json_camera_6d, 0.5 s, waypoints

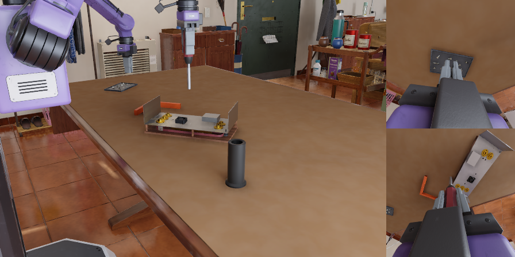R -16 -257 1128, 2 94 35, 28 33 -90, 28. L -306 -278 1637, 2 94 35, -34 33 -88, 8. Base. Camera 1155, -2 -94 -35
{"right": {"position": [-0.016, -0.257, 1.128], "rotation": [0.959, -0.113, 0.258, 0.281, 0.332, -0.900], "gripper": 0.028}, "left": {"position": [-0.306, -0.278, 1.637], "rotation": [0.939, 0.100, -0.330, -0.344, 0.332, -0.878], "gripper": 0.008}, "base": [0.000, 0.000, 0.000]}

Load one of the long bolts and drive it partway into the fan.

{"right": {"position": [-0.016, -0.258, 1.128], "rotation": [0.959, -0.113, 0.258, 0.281, 0.332, -0.900], "gripper": 0.000}, "left": {"position": [-0.314, -0.270, 1.665], "rotation": [0.959, -0.196, 0.205, 0.262, 0.329, -0.907], "gripper": 0.009}, "base": [0.000, 0.000, 0.000]}
